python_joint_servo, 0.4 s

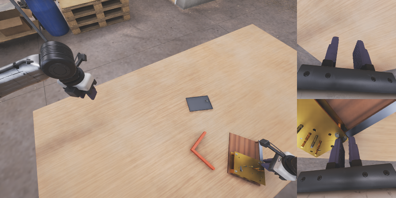R joints 63 105 -102 121 74 -56 154, 224 -552 57, -3 -3 -100, 72 -70 0, 12. L joints 92 55 -85 118 94 -96 -124, 451 250 275, 0 1 -100, -12 -99 -1, 32. Torso joints 303. Base. Head 2 62. Camera 224 2 673, 47 2 -88, 3 -100 0
right.servo_j([1.104, 1.840, -1.780, 2.108, 1.286, -0.985, 2.696])
right.gripper.move(0.012)
left.servo_j([1.613, 0.968, -1.483, 2.068, 1.646, -1.670, -2.158])
left.gripper.move(0.032)
torso.move(0.303)
base.move(0.000, 0.000, 0.000)
head.move(0.035, 1.083)

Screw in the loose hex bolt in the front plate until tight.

right.servo_j([1.100, 1.840, -1.773, 2.106, 1.283, -0.983, 2.526])
left.servo_j([1.615, 0.968, -1.482, 2.068, 1.648, -1.672, -2.158])
torso.move(0.302)
head.move(0.032, 1.082)
